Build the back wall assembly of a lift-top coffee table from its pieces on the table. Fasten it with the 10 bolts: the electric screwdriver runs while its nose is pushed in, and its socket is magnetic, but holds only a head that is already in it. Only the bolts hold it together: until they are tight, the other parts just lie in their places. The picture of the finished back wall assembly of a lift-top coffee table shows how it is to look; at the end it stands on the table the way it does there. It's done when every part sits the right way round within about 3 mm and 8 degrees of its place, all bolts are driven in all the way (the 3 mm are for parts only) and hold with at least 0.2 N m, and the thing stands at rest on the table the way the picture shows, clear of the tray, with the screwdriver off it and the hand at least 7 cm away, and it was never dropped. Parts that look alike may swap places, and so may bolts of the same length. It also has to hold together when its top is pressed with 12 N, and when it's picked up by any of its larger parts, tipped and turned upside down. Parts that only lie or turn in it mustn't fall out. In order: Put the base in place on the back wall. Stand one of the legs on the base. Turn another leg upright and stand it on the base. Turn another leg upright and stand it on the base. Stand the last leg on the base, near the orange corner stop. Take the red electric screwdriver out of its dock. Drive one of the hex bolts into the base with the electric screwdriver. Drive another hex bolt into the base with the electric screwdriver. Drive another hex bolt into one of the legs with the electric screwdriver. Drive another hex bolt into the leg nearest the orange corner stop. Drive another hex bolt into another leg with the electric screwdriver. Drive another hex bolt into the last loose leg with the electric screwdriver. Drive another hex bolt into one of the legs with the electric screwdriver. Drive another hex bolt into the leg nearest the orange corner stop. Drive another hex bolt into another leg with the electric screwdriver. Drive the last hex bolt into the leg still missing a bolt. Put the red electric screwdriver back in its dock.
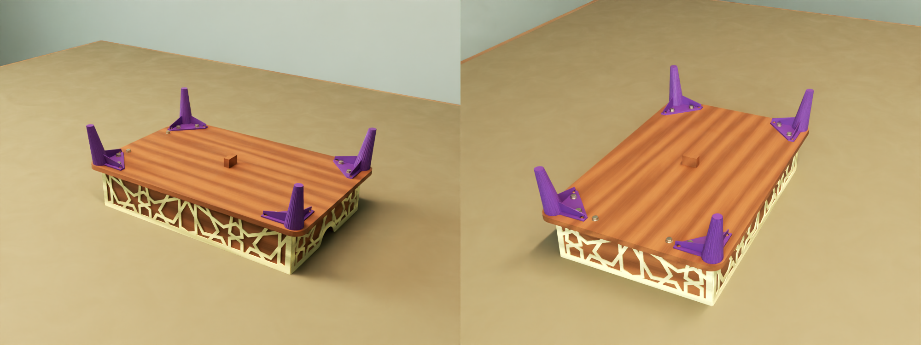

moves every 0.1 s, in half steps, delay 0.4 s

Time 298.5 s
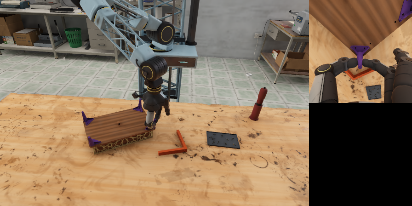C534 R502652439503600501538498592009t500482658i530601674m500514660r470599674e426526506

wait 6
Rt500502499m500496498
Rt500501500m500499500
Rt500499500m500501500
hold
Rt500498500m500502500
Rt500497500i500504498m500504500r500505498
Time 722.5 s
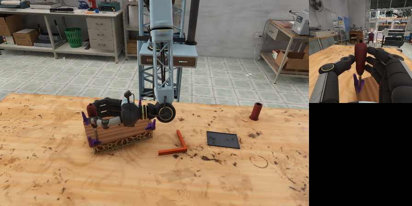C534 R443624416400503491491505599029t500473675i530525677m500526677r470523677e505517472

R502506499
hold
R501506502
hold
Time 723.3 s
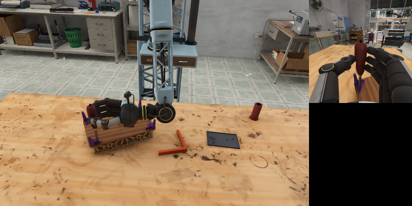C534 R443624415400503491491505599029t500473675i530525677m500526677r470524678e505518472

hold
hold
hold
hold
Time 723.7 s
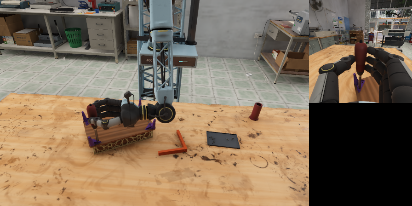C534 R443624415400503491491505599029t500473675i530525677m500526677r470524678e505518472

hold
R500506500
hold
hold
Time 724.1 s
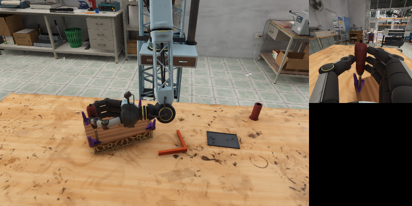C534 R443624415400503491491505599029t500473675i530525677m500526677r470524677e505518471

hold
hold
R500506500
hold
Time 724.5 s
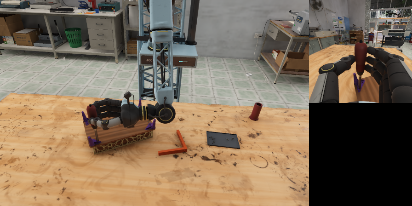C534 R443625415400503491491505599029t500473675i530525677m500526677r470524677e505518471

hold
hold
hold
R500506500
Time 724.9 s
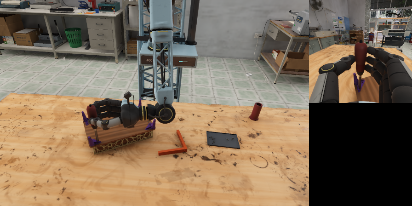C534 R443625415400503491491505599029t500473675i530525677m500526677r470524677e505518471

hold
hold
hold
hold
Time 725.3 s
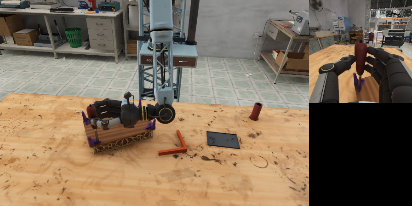C534 R443625415400503491491505599029t500473675i530525677m500526677r470524677e505518471

R500506500
Ri500487496m500487496r500488496
Rt500517494
Ri500488496
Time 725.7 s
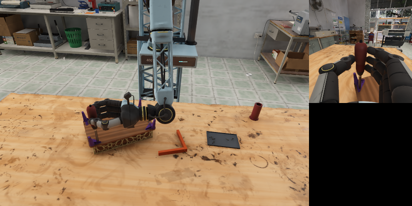C534 R443625415400503491491505599029t500473675i530525677m500526677r470524677e505518471

Rm500488496
hold
hold
hold
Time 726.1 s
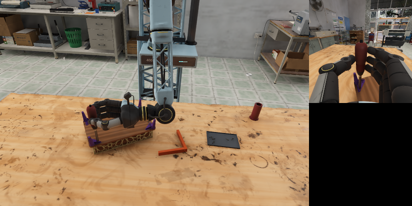C534 R443625415401503490491505599029t500474675i530526678m500526678r470524678e505518471

hold
hold
hold
R501504502
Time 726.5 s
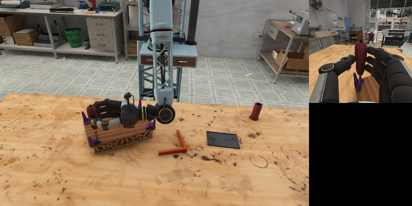C534 R443625415400503491491505599029t500474675i530525678m500526678r470524678e505518471

R500500500
R499498503495500498500
R498500510487500498500
R499502519481500499500
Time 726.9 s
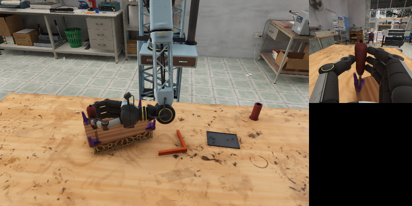C534 R443625415400503491491505599029t500474675i530525678m500526678r470524678e505518471

R498502526477500499500
R498504530471500497500
R497506533469500496500e488494504
R497508533470500498500
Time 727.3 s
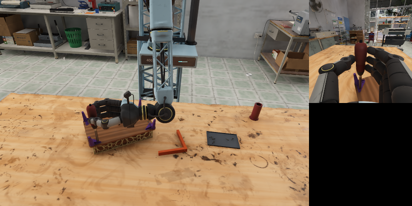C534 R442625416401504491491509599029t500474675i530525677m500526677r470524678e505517472

R497510533471500497500i500490497
R498510530474502498500m500489497
R497508524478502498500
R496506518486500498500
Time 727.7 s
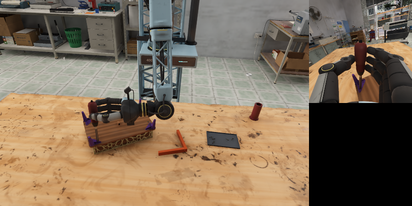C534 R442625422401504489491527596029t500473675i530525677m500526677r470524678e505516473

R498504510493500499500
R500500504
R499494503
R498490505
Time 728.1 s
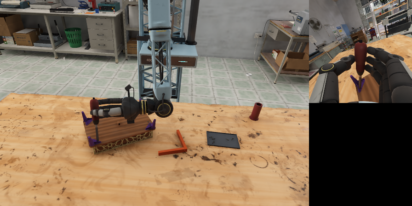C534 R442627428401503489492543590029t500473675i530525677m500526677r470524678e504515473

R497484508
R498480510
R498478510
R499482507
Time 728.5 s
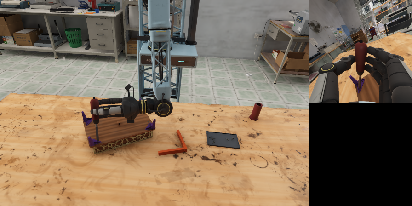C534 R441627430401503489492546588029t500473675i530525677m500526677r470524678e504515473

hold
hold
R501500502
hold
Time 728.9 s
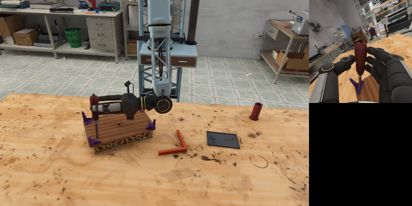C534 R441624431401503489492546588029t500473675i530525677m500526677r470524678e504512475

hold
hold
hold
hold
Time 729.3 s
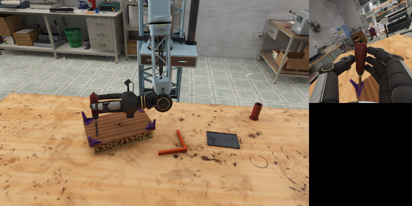C534 R441623432401503489492546588029t500473675i530525677m500526677r470524678e504511476

hold
hold
hold
hold
hold
hold
hold
hold
hold
hold
hold
hold
hold
hold
hold
hold
hold
hold
hold
hold
hold
hold
hold
hold
hold
hold
hold
hold
hold
hold
hold
hold
hold
hold
hold
hold
hold
hold
hold
hold
hold
Rt500518494
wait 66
R503494501
R505486504e496490509
R502480521496510497500
R495480543495524496500
R498482564492538493500
R504486581491550491500
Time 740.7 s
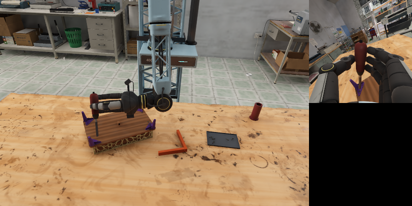C534 R441622432401503489492546588029t500473675i530525677m500526677r470524678e504511476

R519490592490558489500e477488512
R536494594490562489500
R554496587492564489500
R568498582492564489500
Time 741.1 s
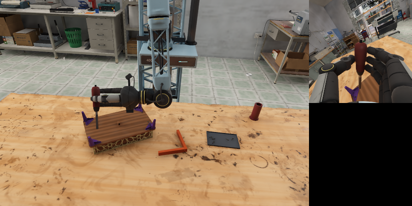C534 R441619442400507507510550586029t500473675i530525677m500526677r470524678e502507479

R577498570491562487500
R586500561492560489500
R595500547494556488500
R601500537495554487500e485502501
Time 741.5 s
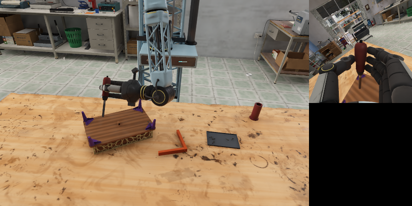C534 R450618462413516546547552571029t500473675i530525677m500526677r470524678e499504482

R604500527495554487500
R604500518496552488500
R606502508496550488500
R609502501495548487500
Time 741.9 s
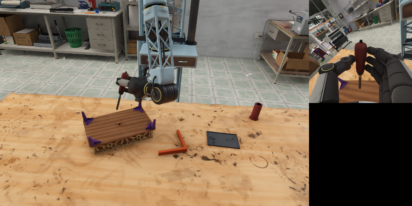C534 R468618474438526574574550544029t500473675i530525677m500526677r470524678e498503483

R607502493497548486500
R605504486497546486500
R604506479497546486500
R603504473499544485500
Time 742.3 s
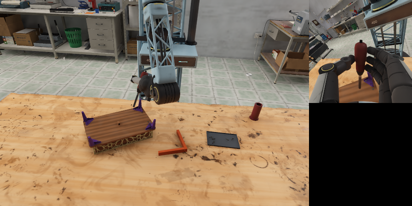C534 R490619478469532589588545515029t500473675i530525677m500526677r470524678e496503483

R604504466499542485500
R602504458499542485500
R598504455499542485500
R596506450499542485500
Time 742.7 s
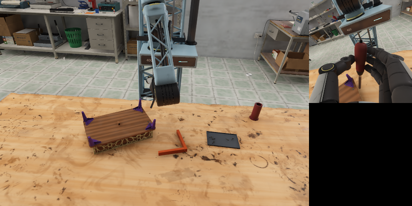C534 R512620475500536593592536486030t500473675i530525677m500526677r470524678e495505482

R593506445498540483500
R590508439498540483500
R586510435500540482500
R585512433500540482500
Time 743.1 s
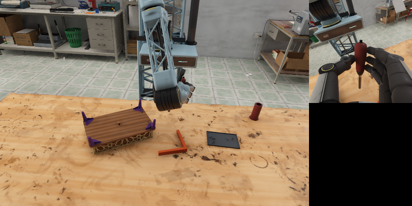C534 R533620466529535589588527461029t500473675i530525677m500526677r470524678e494509479

R582514428500538482500
R575516424499538480500
R569522421499538480500
R563528422501536481500e486556473
